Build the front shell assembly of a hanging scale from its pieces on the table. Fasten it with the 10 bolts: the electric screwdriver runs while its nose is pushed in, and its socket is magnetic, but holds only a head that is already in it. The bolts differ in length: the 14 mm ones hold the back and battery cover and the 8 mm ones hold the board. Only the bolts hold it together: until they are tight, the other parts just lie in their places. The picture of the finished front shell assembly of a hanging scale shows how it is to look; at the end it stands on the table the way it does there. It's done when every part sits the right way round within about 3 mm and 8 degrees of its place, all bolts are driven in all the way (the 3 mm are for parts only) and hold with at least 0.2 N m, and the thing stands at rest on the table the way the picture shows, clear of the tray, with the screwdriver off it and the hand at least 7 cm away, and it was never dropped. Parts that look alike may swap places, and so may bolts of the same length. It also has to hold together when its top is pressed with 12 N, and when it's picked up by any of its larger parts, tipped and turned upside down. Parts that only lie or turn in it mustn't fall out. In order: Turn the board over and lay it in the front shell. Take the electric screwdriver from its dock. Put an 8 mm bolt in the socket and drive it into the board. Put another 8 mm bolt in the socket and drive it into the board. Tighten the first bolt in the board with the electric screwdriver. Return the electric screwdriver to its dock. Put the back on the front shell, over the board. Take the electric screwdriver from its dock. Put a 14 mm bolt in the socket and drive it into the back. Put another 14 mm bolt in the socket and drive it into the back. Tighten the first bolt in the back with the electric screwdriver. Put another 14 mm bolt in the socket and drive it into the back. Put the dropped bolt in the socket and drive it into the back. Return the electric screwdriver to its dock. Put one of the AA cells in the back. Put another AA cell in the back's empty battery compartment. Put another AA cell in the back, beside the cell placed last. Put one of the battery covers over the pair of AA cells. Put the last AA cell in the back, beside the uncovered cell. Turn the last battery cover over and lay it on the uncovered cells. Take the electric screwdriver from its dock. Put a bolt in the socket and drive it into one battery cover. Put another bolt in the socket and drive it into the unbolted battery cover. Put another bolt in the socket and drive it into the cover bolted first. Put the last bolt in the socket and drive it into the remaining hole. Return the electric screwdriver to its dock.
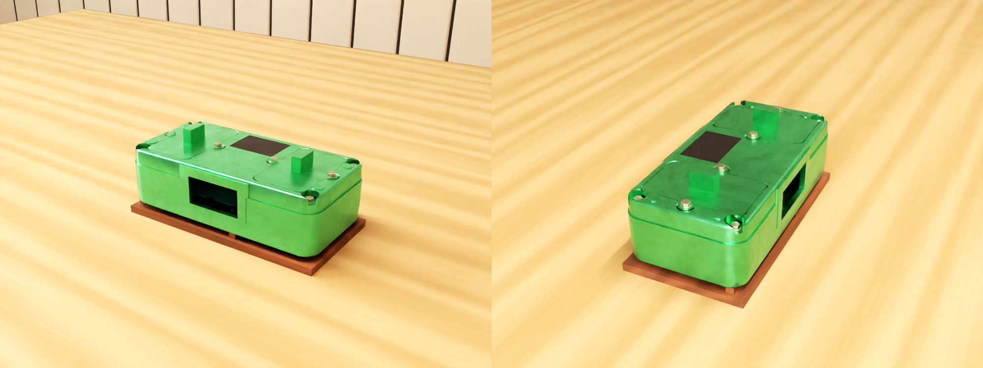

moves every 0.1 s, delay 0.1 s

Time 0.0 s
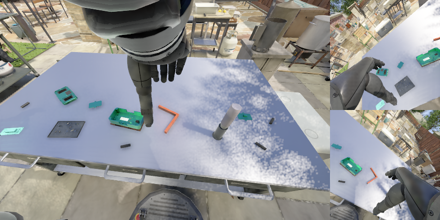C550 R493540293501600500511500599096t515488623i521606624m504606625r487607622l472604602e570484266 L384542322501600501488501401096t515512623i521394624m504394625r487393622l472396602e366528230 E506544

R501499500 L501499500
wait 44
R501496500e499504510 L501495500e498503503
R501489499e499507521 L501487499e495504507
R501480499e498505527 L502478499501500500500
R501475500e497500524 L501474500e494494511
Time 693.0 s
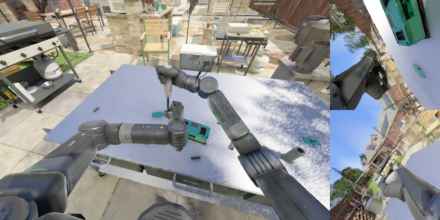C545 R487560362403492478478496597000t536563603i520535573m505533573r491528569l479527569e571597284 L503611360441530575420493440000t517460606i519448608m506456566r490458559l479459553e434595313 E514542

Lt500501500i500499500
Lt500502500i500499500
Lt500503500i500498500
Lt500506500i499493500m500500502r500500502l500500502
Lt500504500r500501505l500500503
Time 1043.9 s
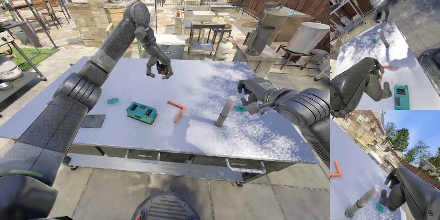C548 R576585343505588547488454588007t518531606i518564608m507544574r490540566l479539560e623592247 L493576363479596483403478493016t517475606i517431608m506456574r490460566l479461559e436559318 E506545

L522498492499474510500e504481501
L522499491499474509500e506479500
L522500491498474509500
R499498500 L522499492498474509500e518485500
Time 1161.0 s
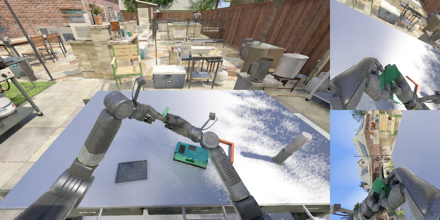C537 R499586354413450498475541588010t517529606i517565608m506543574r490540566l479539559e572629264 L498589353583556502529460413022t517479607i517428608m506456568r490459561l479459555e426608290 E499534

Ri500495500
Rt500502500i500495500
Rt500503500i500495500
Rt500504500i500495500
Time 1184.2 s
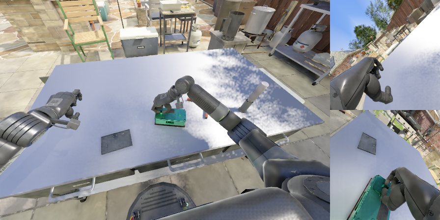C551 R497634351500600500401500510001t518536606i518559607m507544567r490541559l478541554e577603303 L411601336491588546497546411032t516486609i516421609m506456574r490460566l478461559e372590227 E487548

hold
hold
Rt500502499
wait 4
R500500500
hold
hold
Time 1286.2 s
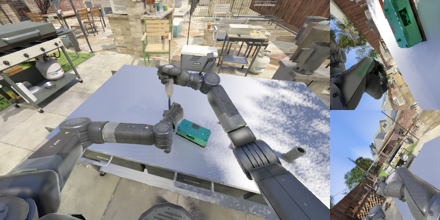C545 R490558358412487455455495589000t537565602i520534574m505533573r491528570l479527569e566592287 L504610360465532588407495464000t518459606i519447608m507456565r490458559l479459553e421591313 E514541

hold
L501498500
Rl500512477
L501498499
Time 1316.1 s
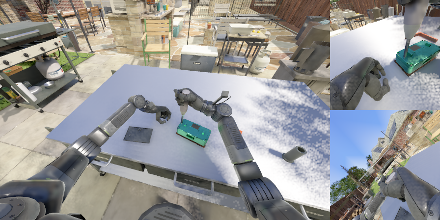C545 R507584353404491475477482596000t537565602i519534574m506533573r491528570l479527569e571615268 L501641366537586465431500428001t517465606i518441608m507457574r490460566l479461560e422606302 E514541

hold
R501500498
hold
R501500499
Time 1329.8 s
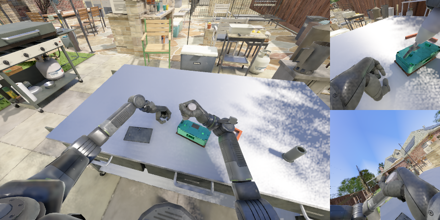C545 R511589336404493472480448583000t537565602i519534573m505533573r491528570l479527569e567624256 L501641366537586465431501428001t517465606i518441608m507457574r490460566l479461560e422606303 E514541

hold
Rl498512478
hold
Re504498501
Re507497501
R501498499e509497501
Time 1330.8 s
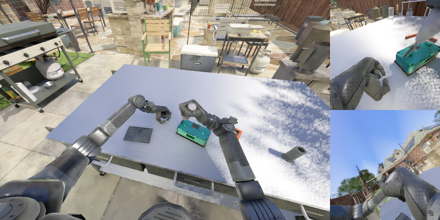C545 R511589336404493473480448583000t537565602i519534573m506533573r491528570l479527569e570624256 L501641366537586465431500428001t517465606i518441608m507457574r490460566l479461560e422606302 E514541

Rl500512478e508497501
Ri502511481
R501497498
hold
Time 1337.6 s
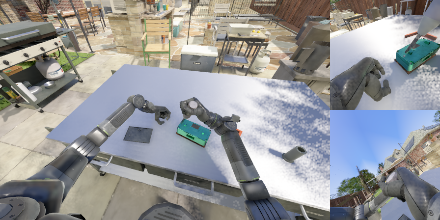C545 R512584335404493473480449584000t537565602i519534573m505533573r491528570l479527569e574622256 L499641366534588467429501430008t517469606i518436608m507456574r490460566l479461560e420606302 E514541

R510454523488503497500e524474524 L466501492510511510500
R510452527486503497500 L460502490512513511500
R509450528485503497500 L456501489513514512500
R509450529485504497500e524457529 L456501489512514512500
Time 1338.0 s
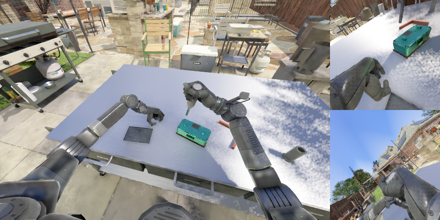C545 R515568344403491476481464591000t537565602i519534573m505532573r491528570l479527569e582613265 L485642363518595475419500441008t517470606i518436608m507456574r490460566l479461560e411603299 E514541

R509451530485504497500 L458500491512513512500
R510453529486504497500 L464500492510512511500
R509459526487503497500 L471500493508509508500
R507468520490503498500 L480500494506507506500
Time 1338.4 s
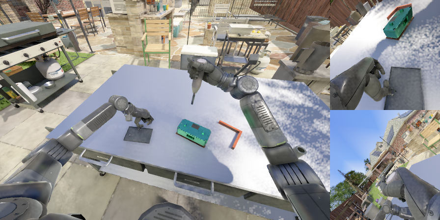C545 R518549357402490482484485598000t537565602i519534573m505532573r491528570l479527569e590596276 L468644360499599490410495456008t517470606i518436608m507456574r490460566l479461560e400599294 E514541

R505478512493502498500 L487499496504504504500
R503488505 L495498498
hold
L500498499
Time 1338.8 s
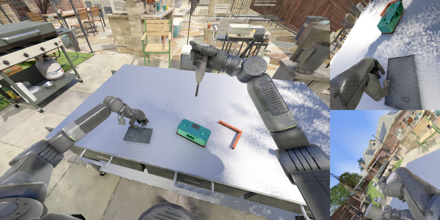C545 R520539363402490486486496599000t537565602i519534573m505532573r491528570l479527569e592586281 L461644359493600496408492462008t517470606i518436608m507456574r490460566l479461560e395597292 E514541

hold
hold
hold
hold
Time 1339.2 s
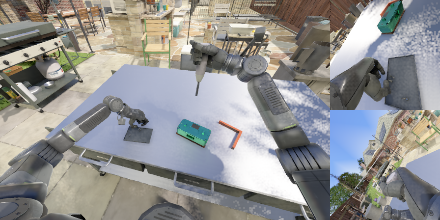C545 R520539364401490486486496599000t537565602i519534573m505532573r491528570l479527569e592585281 L461644359493600496408492462008t517470606i518436608m507456574r490460566l479461560e395597292 E514541

hold
R501498498499500499500
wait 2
Rm500510482 L501499498
L502502495
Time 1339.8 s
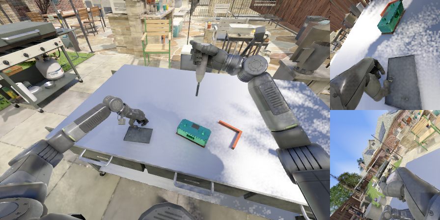C545 R520539364401490486486497599000t537565602i519534573m505532573r491528570l479527569e592585281 L461644359493600496408492462008t517470606i518436608m507456574r490460566l479461560e395597292 E514541

L502506492
L502509490
L502510491
L502509494
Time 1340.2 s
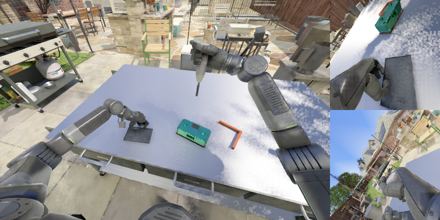C545 R520539364401490486486497599000t537565602i519534573m506533573r491528570l479527569e592585281 L462647357493600496408492462008t517470606i518436608m507456574r490460566l479461560e395598291 E514541

Rl498512479 L502507497
L501503499
hold
Rl499512479 Li500499501
hold
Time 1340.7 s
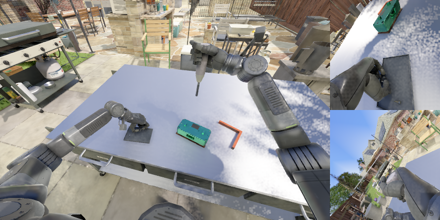C545 R520539364401490486486497599000t537565602i519534574m506533573r491528570l479527569e592585281 L462649356494600496408493461008t517470606i518437607m507456574r490460566l479461560e395599290 E514541

hold
Li499498502
Lt500497500i500502501
L500503498t500495500i500504501
hold
Rl500512479 Lt500497500i500505500
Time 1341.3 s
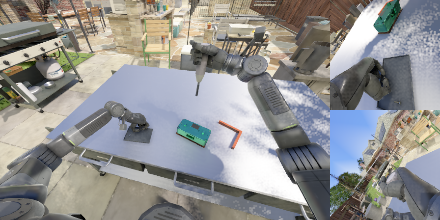C545 R520539364401490486486497599000t537565602i519534574m506533573r491528570l479527569e592585281 L462649356494600497408493461005t517467606i518439608m507456574r490460566l479461560e395599290 E514541

Ri503511481 Lt500498500i501505500
Li501505500
Lt500498500i500504500
Li499499500
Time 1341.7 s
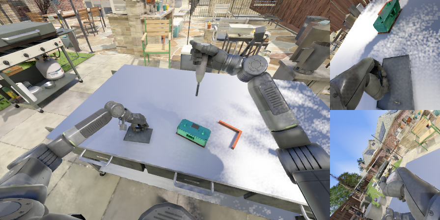C545 R520539364401490486486497599000t537565602i520534574m506533573r491528570l479527569e592585281 L462649356494600496408493462000t517463606i519444608m507456574r490460566l479461560e395599290 E514541

Lt500498501
Li500498500
Ri502511481 L501501499500500500500
L501502499501500499500t501498501
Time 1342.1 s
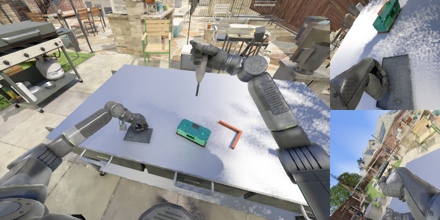C545 R520539364401490486486497599000t537565602i520534574m506533573r491528570l479527569e592585282 L462649356493600496408492462000t517461605i519444607m507456575r490460566l479461560e395599290 E514541

L501502499501500498500t500498501
L501502499501500497500t500498501
Rl499512478 L501502499501500497500t500498501
L500502499502500497500t501498501
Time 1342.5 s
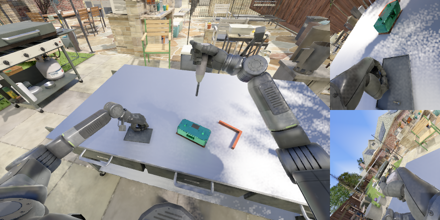C545 R520539364401490486486497599000t537565602i520534574m506533573r491528570l479527569e592585282 L462649356496600497408495462000t517459605i519444607m507456575r490460566l479461560e394599289 E514541

L500502499502500497500t501506502i499498501
Lt501508502
L500502498500500499500t501509502
Lt500504501
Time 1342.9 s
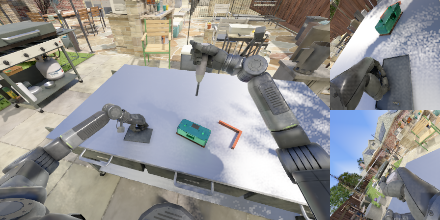C545 R520539364401490486486497599000t537565602i520534574m506533573r491528570l479527569e592585282 L463649356500600500408500462000t518464606i518443608m507456575r490460566l479461560e393599287 E514541

L500501499t500499500
Lt500499500
Ri501511480m499510481 Lt500495500i501504501
Lt500495500
Li501505500
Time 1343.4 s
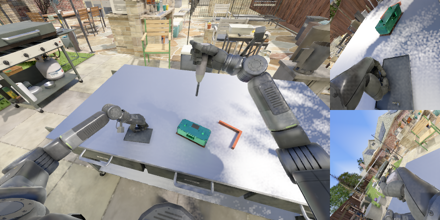C545 R520539364401490486486497599000t537565602i519534573m506533573r491528570l479527569e592585281 L463649356501600500408501462000t518464607i519443608m507456575r490460566l479461560e393599287 E514541

Lt500497500i500504500
L500500498t500496500
L500498498t500499498i500501499m500500499l500500499
L500497499t500499498i500502498m500500497r500500498l500500497
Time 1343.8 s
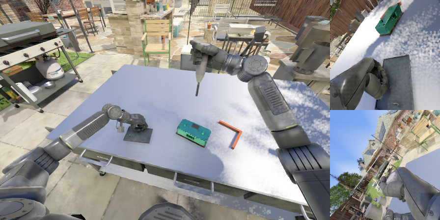C545 R520539364401490486486497599000t537565602i519534573m505532573r491528570l479527569e592585281 L463649356501600500408501462000t518460607i519448608m507456574r490460566l479461560e393599287 E514541

L500495499t500497498i501504498r500500497
Ri502511480 L500494499t500497499m500500497r500500497l501500497
L500495499m500500497r500500497
Lm500500497l500499498
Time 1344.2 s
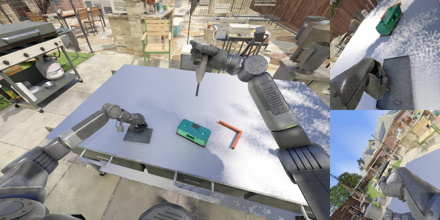C545 R520539364401490486486497599000t537565602i519534573m505532573r491528570l479527569e592585281 L462648356501600499408500462000t518461607i520448608m507456571r490460563l479461556e393599287 E514541

Lm500500497r500499498
hold
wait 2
L501495499t500498499i500503498
L501489499i500502498m500500501
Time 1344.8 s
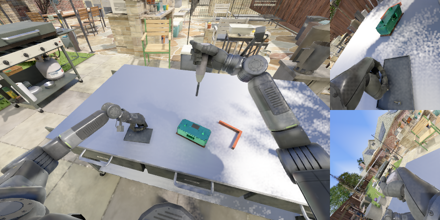C545 R520539364401490486486497599000t537565602i519534573m505532573r491528570l479527569e592585281 L462648356501600499408500462000t518461607i520448608m507456567r490459560l478460555e393599287 E514541

L500485499r500500501l500500501
L500485499t500499499m500500502
Rm500510482 L501489499i500502499r500500502l501501502
L501494499t500499500m499500502
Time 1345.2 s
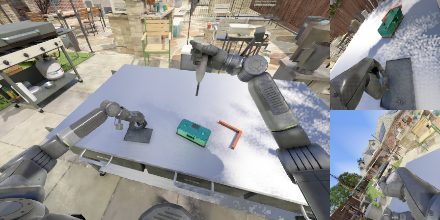C545 R520539364401490486486497599000t537565602i519534573m505532573r491528570l479527569e592585281 L462643356501600500408500462000t517461606i519448608m507456569r490459561l478460555e392597288 E514541

hold
Lm500500502r500500501l500500501
hold
hold
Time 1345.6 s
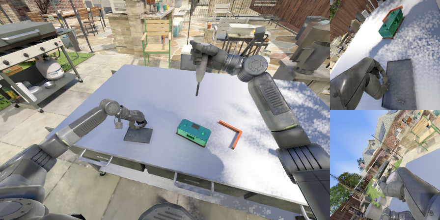C545 R520539364401490486486497599000t537565602i519534573m506533573r491528570l479527569e592585281 L462642356501600499408500462000t517461607i519448608m507457571r490459563l479461557e392597288 E514541

Rl498511479
hold
hold
Lr500500501
Rl499512479
hold
hold
Rl500512478
hold
hold
hold
hold
Lm500500501
hold
hold
hold
hold
hold
Ri503511481l499512478
hold
hold
hold
hold
hold
Ri502511480
hold
hold
hold
hold
Rr498514480
hold
hold
hold
hold
hold
hold
hold
hold
hold
Ri501511480
hold
Rm499510481
hold
hold
hold
hold
hold
hold
Ri502511480
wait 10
Rm500510482
hold
hold
hold
hold
hold
hold
hold
L501497499
L500493499
Ri503511481 L501487499
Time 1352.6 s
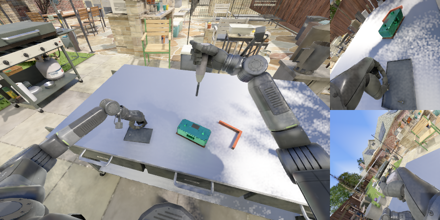C545 R520539364401490486486497599000t537565602i519534573m506533573r491528570l479527569e592585281 L462642356501600499408500462000t517461607i519448608m507457572r490459564l479461558e392597288 E514541

L504481499503500502500
R500498498 L510478499506499504500
R495498500e499498502 L519479498512498509500
R489499501 L527481498517497512500
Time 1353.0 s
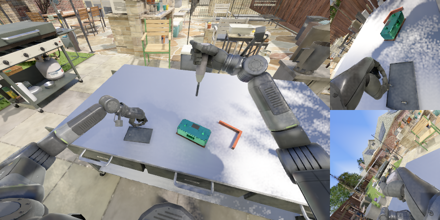C545 R520539364401490486486497599000t537565602i520534574m506533573r491528570l479527569e592585281 L464636356498600503408499461000t517461607i519448608m507457572r490459564l479461558e391595289 E514541

R477499504r499515481 L532482497520497514500
R467498507 L533482498521496514500
R456498510i502511480e474492515 L533483498522496514500
R451499511 L533483498523496515500
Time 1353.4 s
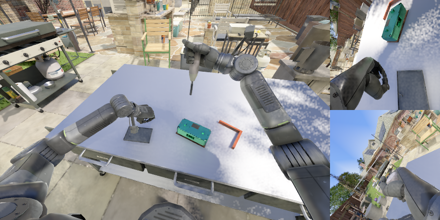C545 R512539366402490486486497599000t537565602i520534574m506533573r492528570l479527569e587584284 L474629357480594528410494456000t517461607i519448608m507457572r490459564l479461558e397597294 E514541

R449500510r498514480 L532483498523496515500
R452503507e469493512 L533484498522496515500
R463511500 L534484498522496515500
R480520493 L534484498522496515500
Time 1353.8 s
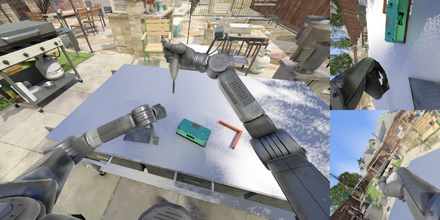C545 R492540370402490485486497599000t537565602i520534573m506533573r492528570l479527569e575582290 L487622357461575553415491449000t517461607i519448608m507457572r490459564l479461558e413603300 E514541

R497529486 L533485498522496515500
R508531482 L532485498521497514500
R511529483e514523484 L526487499518497512500
R508525486 L520490499514498510500
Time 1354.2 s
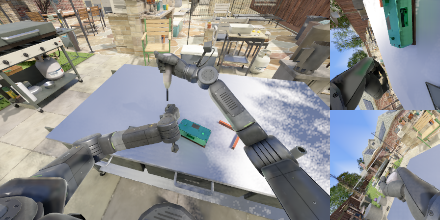C545 R487549367401490486486497599000t537565602i520534573m506533573r492528570l479527569e574589287 L498617357446551567419491442000t517461607i519448608m507457572r490459564l479461558e431605305 E514541

R504518491 L512492499510499507500
R502513495 L507495498506499504500
R500505498 L503497499
hold
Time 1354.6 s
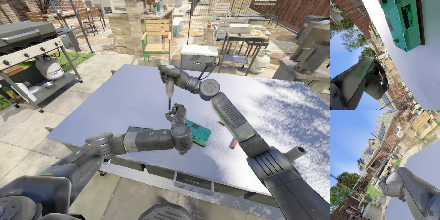C545 R490560363401490486487497599000t537565602i520534573m506533573r492528570l479527569e576596282 L505612358439531573422492438000t517461607i519448608m507457572r490459564l479461558e438605307 E514541

hold
R500498498i501511481
hold
hold
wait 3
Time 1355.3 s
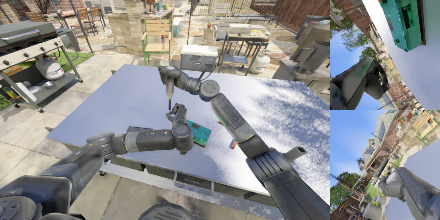C545 R490560363401490486486497599000t537565602i519534574m506533573r491528570l479527569e576596282 L505612358439531573422492438000t517461607i519448608m507457572r490459564l479461558e439605307 E514541

hold
Ri502511480
hold
hold
hold
hold
Rt497508496
hold
hold
Rr498514479
hold
hold
Rt496508494
hold
hold
Rt497508495
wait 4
Rm499510481l498511479
hold
hold
Rl499512479
hold
hold
hold
Rl499512479
L500500501
Rl500512478 L499500501
Ri503511480
hold
hold
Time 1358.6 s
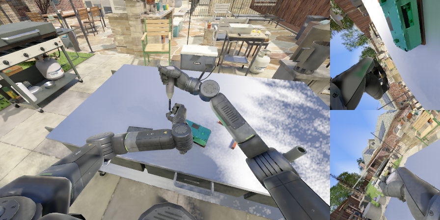C545 R490560363401490486486497599000t537565601i519534573m505532573r491528570l479527569e576596282 L505613358439531573422492438000t517461607i519448608m507457572r490459564l479461558e439605307 E514541

hold
hold
Rt497508496m500510482
hold
hold
hold
Ri502511481
hold
hold
hold
hold
Rt497509494
hold
Rl499512479
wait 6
Rr499514480
hold
hold
Rr498514480
hold
Ri501511480
hold
hold
hold
hold
hold
Ri502511480
hold
L500498498
L500496497
L500495495
L500495495
L500496496
